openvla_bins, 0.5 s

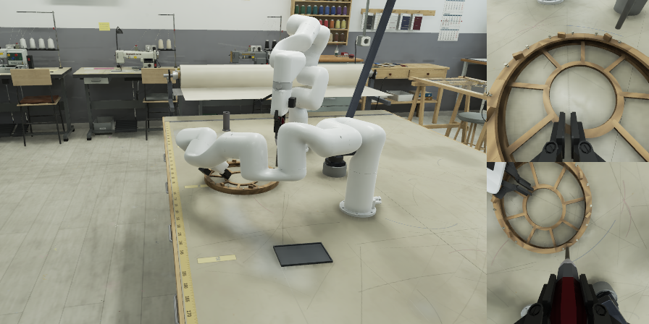R 145 -146 1578, -4 93 36, 38 -32 87, 32. L -74 46 1597, 51 50 70, 67 28 -69, 7. Camera 645, 2 -93 -35

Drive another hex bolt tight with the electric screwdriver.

124 124 152 128 128 128 0 128 128 128 128 128 128 24
